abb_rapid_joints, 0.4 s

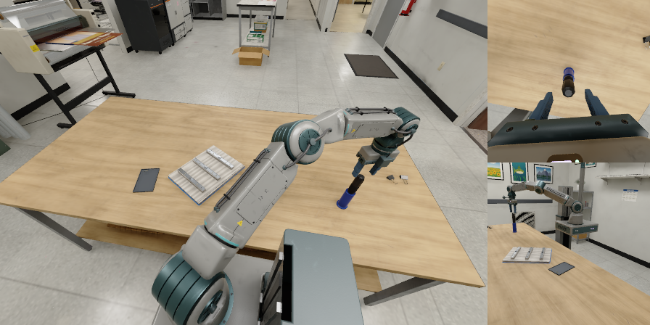R joints 118 62 -47 51 41 80 98, -423 -474 227, 1 0 -100, -95 -32 -1, 62. Torso joints 533. Base. Head -80 47. Camera -63 71 785, 12 -67 -73, -98 -17 0
MoveAbsJ [117.7,61.6,-47.1,51.3,41.1,80.5,98.2], vmax, fine, tool0;
g_MoveTo 62.4;
Set_torso [533.2];
Set_base [0.0,0.0,0.0];
Set_head [-79.9,46.8];

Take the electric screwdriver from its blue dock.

MoveAbsJ [117.3,64.0,-44.9,55.0,41.5,74.5,91.7], vmax, fine, tool0;
Set_base [-0.1,-0.1,0.0];
